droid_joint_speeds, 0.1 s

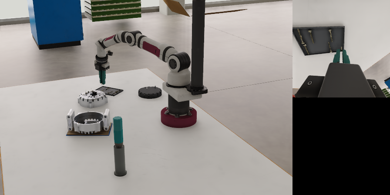R joints 67 72 40 -27 65 -112, 214 -584 803, -4 -26 -96, 54 -82 20, 7. Camera 748 1583 1561, -32 -87 -36, -93 36 -2

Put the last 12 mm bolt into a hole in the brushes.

[-0.11, -0.34, 0.59, 0.01, -0.22, 0.24, 1.00]
